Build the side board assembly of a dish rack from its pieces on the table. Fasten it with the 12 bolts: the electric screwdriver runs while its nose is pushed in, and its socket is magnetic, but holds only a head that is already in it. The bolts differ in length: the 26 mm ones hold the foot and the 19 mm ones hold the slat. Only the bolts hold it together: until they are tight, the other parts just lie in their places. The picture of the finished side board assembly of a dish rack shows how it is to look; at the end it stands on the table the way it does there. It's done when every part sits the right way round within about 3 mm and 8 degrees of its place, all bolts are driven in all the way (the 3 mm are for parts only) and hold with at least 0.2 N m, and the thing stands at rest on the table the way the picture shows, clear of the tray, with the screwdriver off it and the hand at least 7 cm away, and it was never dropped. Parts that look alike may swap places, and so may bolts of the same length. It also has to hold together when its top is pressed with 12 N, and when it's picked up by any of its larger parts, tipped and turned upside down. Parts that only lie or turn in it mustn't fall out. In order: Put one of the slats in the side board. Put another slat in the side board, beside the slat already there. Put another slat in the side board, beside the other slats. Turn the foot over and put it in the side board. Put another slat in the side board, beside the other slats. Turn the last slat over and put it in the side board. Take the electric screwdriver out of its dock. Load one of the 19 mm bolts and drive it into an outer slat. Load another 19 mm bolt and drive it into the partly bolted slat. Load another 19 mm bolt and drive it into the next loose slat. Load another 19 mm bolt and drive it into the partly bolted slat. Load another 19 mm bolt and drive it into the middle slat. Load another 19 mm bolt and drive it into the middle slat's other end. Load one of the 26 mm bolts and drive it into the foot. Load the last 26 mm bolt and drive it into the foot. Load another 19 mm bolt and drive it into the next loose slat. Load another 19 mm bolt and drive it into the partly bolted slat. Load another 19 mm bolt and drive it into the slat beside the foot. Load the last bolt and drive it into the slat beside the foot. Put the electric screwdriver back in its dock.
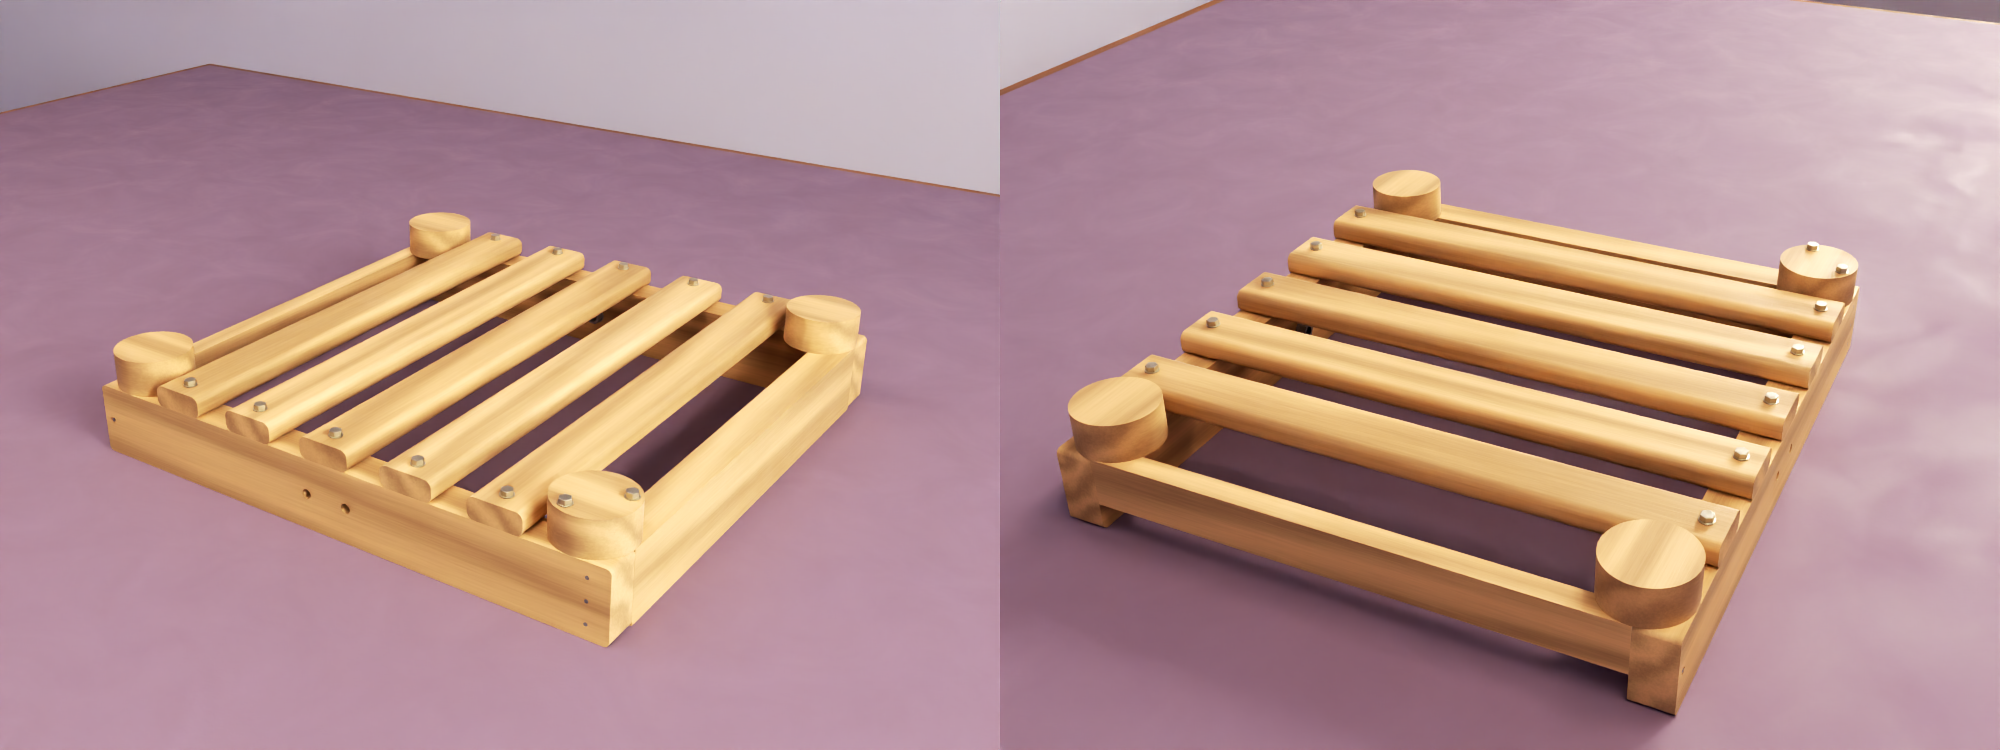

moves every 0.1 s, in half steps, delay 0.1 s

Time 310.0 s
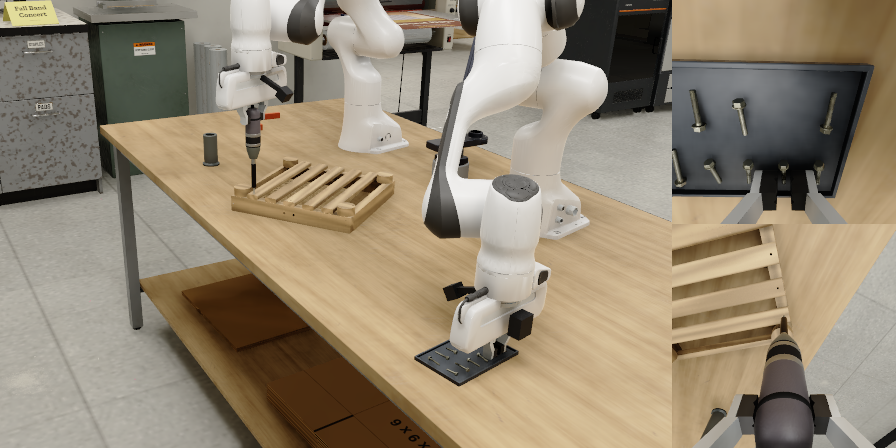C522 R454607660500600500442500418035e495513765 L567661509500600501575500566009e581532593

R500498500500500500500
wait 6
R500498500500498500500
hold
hold
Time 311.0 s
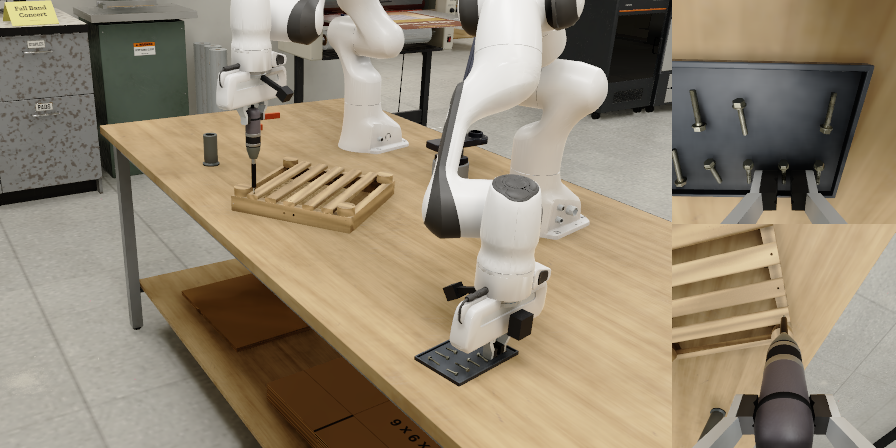C522 R454607660500600500443500418035e495513765 L567661509500600501575500566009e581532593

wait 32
L500502500
hold
hold
hold
hold
hold
hold
hold
hold
hold
hold
hold
hold
hold
hold
hold
hold
hold
hold
hold
hold
hold
hold
hold
R500500500
R501502498
R501506498
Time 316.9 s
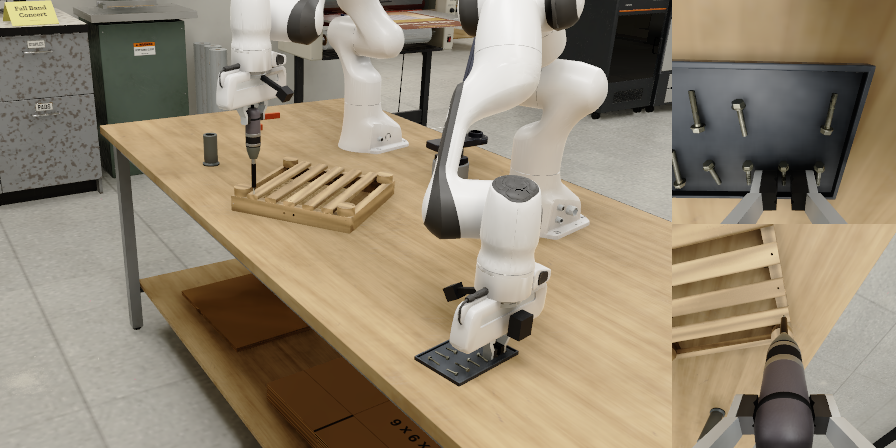C522 R454607660500600500443500418035e495513765 L567662509500600501575500566009e581532593

R501508498
R500508500
R500508500
R500508500
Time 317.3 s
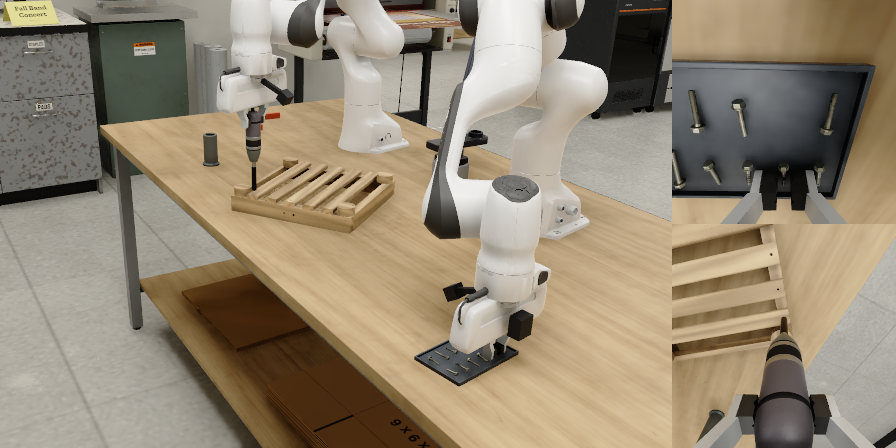C522 R454609660500600500443500418035e495514764 L567662509500600501575500566009e581532593

R500510500
R500512500
hold
hold
